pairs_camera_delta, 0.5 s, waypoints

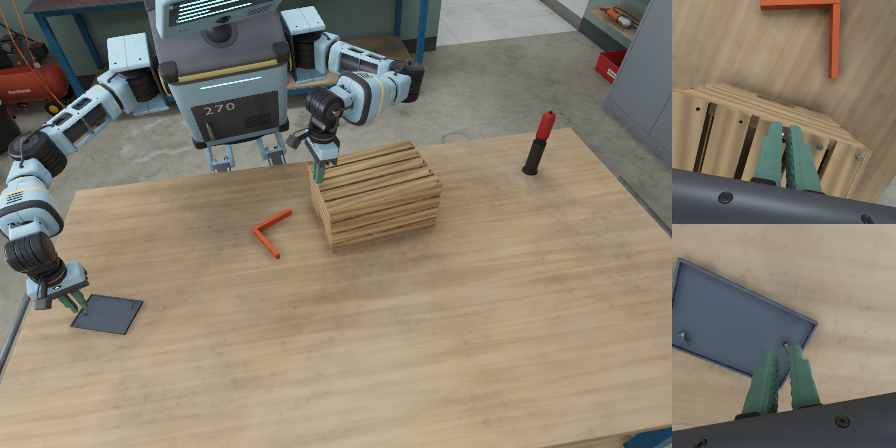R -631 199 1065, 5 68 73, -88 38 -29, 12. L -47 -124 1148, -10 73 68, -38 -66 65, 6. Base. Camera 931, -4 -68 -73

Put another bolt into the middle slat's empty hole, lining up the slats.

L: position x=+1 y=+2 z=+2 grip=-6
